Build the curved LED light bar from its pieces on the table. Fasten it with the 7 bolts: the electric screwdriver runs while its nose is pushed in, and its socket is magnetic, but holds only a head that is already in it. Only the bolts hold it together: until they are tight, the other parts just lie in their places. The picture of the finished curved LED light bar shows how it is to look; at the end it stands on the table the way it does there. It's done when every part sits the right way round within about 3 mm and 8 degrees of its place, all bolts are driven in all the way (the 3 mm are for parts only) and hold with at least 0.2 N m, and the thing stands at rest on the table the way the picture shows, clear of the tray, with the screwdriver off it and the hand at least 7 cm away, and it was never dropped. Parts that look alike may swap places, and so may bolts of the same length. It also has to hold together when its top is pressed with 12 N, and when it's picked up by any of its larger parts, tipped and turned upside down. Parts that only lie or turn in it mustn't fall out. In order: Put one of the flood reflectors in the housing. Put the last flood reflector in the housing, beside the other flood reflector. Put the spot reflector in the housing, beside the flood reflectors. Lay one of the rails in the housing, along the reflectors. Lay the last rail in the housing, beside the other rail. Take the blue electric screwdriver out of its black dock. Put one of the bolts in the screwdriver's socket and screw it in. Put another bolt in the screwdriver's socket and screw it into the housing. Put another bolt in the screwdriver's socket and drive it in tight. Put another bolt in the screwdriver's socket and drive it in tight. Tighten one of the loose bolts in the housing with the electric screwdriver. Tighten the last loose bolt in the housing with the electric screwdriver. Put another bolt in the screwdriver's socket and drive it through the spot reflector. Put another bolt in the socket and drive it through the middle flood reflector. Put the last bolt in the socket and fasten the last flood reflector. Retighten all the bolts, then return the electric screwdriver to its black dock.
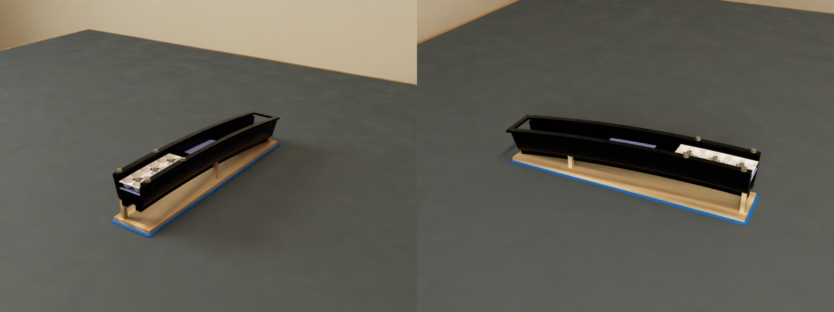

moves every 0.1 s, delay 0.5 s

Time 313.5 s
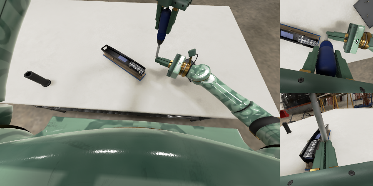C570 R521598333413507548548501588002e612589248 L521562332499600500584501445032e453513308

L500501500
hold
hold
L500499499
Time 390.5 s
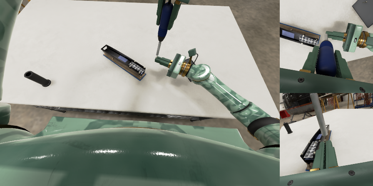C570 R521598332412507547547501588002e612590248 L522559332499600500584501445032e453510307

L500502499
L500504499
L500506499
L500505499
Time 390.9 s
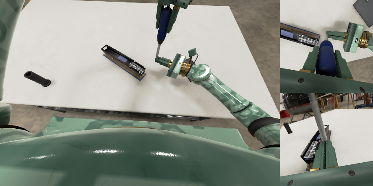C570 R521597332412507547547501588002e612590248 L521561332499600499584501445032e452511308

hold
L500502499
hold
hold
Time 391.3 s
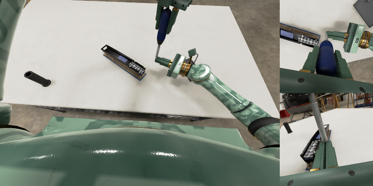C570 R521598332412507547547501588002e612590248 L521562332499600500584501445032e452512308

L501502499
hold
L500502499
L499500499
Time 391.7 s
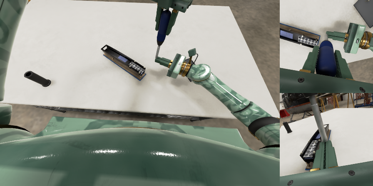C570 R521598332412508547548501588001e612590248 L521562332499600500584501445032e452512308

L499499499
L500498499
L500498499
hold
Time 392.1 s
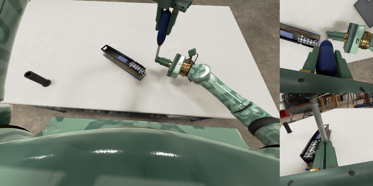C570 R521598332412507547548501588002e612590248 L522562332499600500584501445032e453512308

hold
hold
hold
hold
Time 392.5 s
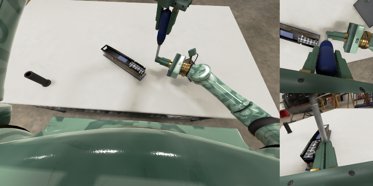C570 R521597332412507547547501588001e612590248 L522561332499600500584501445032e453511308

hold
hold
hold
hold
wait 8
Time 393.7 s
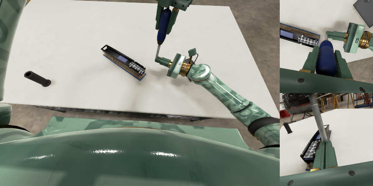C570 R521597332412507547547501588001e612590248 L521561332499600500584501445032e453511308

R500499499501500500514
R500499499501500500509
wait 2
R501499499500500500497 L499497499
R504499498 L499495499
R508499497497501500500 L496494499
R513501496491501501500 L488494499
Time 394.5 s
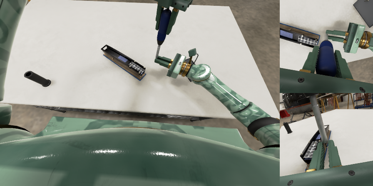C570 R521597332412507547547500588010e612590247 L521562332499600499584501445032e453512308

R518502496484502502505 L478498497
R519505497475504502500 L469504496e468504504
R518507500466506502500 L462512495
R518508504459509503500 L459519495
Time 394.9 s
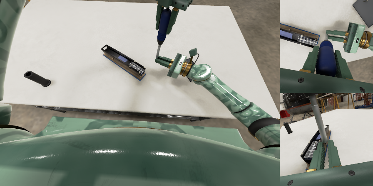C570 R522597332412507547548502588005e613589247 L521561331500600499584499445032e451511308

R519510506456513503500e518459522 L462523496
R520509506455516503500 L470522497
R520509506455519502500 L480516497
R519508505457522501500 L491506498
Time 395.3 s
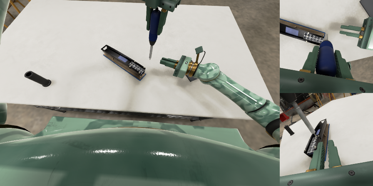C570 R531601332415524547553539576010e622578249 L507565330499600500584501445032e439513310

R519509505458525501500
R520508505460527500500
R520508505462529499500
R519508505464531498500
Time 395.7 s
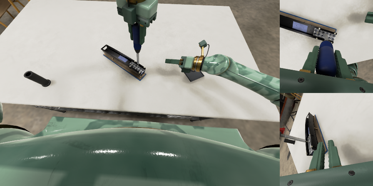C570 R538604333423547543562572532010e627563257 L497572329499600500584501445032e426518309

R519508505466533497500
R520507504468536495500
R521507504470537494500 L500499499
R521507504472539493500
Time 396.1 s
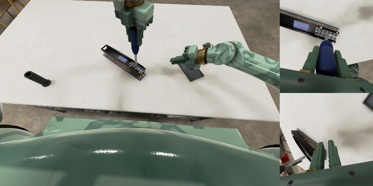C570 R546608335438570535560571463010e627558262 L496572329499600499584501445032e426518310

R521507504475540492500e488491520
R521506504478541490500
R520506504481541489500
R520507504483541488500
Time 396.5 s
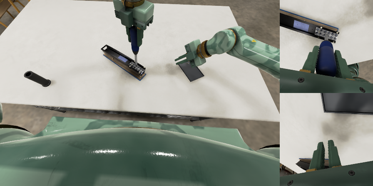C570 R555611337458588524530539413010e623555269 L496572329499600500584501445032e426518310

R518507503486537488500
R514506502491529489500
R510505501495521492500
R506504500497512495500
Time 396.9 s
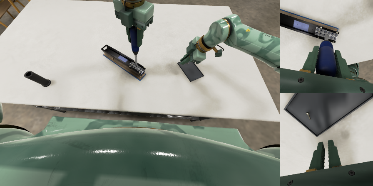C570 R564614339484598509469504405010e618552277 L496573329499600500584501445032e426519310

R503503500499505498500
R501501500500501499500
hold
hold
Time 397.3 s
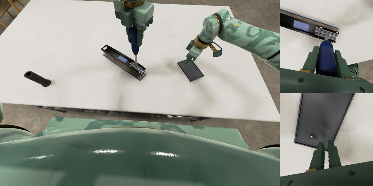C570 R569617340499600500435500424010e613552282 L496573329499600499584501445032e426519310

hold
hold
hold
hold
